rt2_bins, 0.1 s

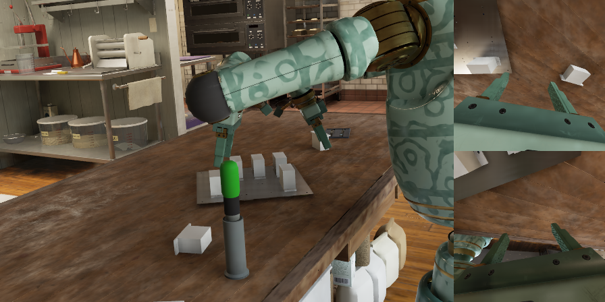R 512 -87 110, -24 -30 -92, 79 -62 0, 87. L 483 302 152, 16 14 -98, -64 76 0, 81. Base. Camera -495 1016 476, 78 -58 -25, -61 -79 -7

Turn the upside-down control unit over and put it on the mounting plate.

0 128 128 128 128 128 128 54 128 128 128 128 128 128 68 129 126 129
